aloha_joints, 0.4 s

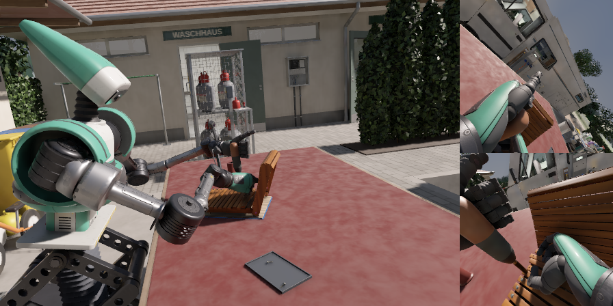R joints 66 5 -79 86 5 -50 125, 546 243 72, 16 80 -57, 98 -19 0, 13, tips 17 27 106, 18 67 108, 7 43 75, -10 40 66, -22 39 59. L joints 15 45 3 107 114 -36 31, 564 218 228, 17 -99 3, -99 -17 2, 0, tips 65 -96 79, 23 -47 56, 5 -45 53, -13 -44 53, -29 -46 54. Torso joints 182. Base. Camera 361 -936 481, 11 97 -22, 99 -14 -9
[0.265, 0.781, 0.051, 1.871, 1.987, -0.633, 0.537, 0.00, 0.065, -0.096, 0.079, 0.023, -0.047, 0.056, 0.005, -0.045, 0.053, -0.013, -0.044, 0.053, -0.029, -0.046, 0.054, 1.153, 0.084, -1.379, 1.501, 0.093, -0.865, 2.178, 0.13, 0.017, 0.027, 0.106, 0.018, 0.067, 0.108, 0.007, 0.043, 0.075, -0.010, 0.040, 0.066, -0.022, 0.039, 0.059, 0.182, 0.000, 0.000, 0.000]

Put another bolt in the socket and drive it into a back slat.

[0.257, 0.780, 0.050, 1.882, 1.978, -0.615, 0.545, 0.00, 0.064, -0.096, 0.080, 0.023, -0.049, 0.055, 0.005, -0.048, 0.052, -0.013, -0.045, 0.051, -0.029, -0.046, 0.052, 1.153, 0.086, -1.379, 1.504, 0.093, -0.865, 2.178, 0.13, 0.018, 0.027, 0.107, 0.017, 0.067, 0.108, 0.007, 0.043, 0.075, -0.010, 0.040, 0.066, -0.022, 0.039, 0.059, 0.182, 0.000, 0.000, 0.000]
